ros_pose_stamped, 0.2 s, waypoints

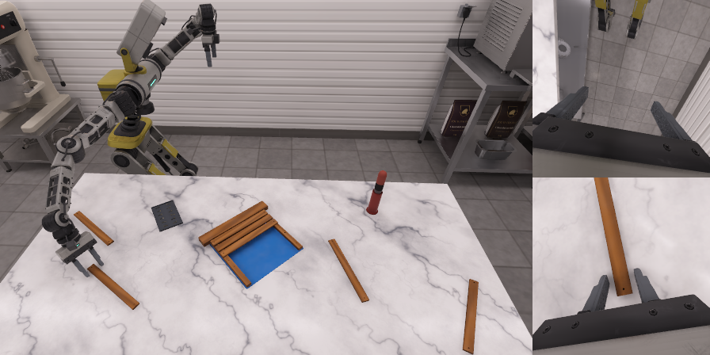R 87 -823 17, 40 -26 -88, -54 -84 0, 44. L 394 83 418, 0 0 -100, 0 100 0, 110. Base. Camera 743 -1434 987, -5 76 -65, 100 5 -1
right_pose: {position: {x: 0.0875, y: -0.8232, z: 0.0169}, orientation: {x: 0.931, y: -0.272, z: 0.233, w: 0.071}}
right_gripper: {position: 0.0442}
left_pose: {position: {x: 0.3945, y: 0.0828, z: 0.4180}, orientation: {x: -0.002, y: -1.000, z: 0.000, w: 0.002}}
left_gripper: {position: 0.1100}
base: {forward: 0.0000, left: 0.0000, turn_left: 0.000}

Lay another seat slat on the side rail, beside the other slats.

right_pose: {position: {x: 0.0866, y: -0.8233, z: 0.0166}, orientation: {x: 0.931, y: -0.273, z: 0.232, w: 0.071}}
left_pose: {position: {x: 0.3945, y: 0.0830, z: 0.4180}, orientation: {x: -0.002, y: -1.000, z: 0.000, w: 0.002}}
base: {forward: 0.0002, left: 0.0000, turn_left: 0.000}
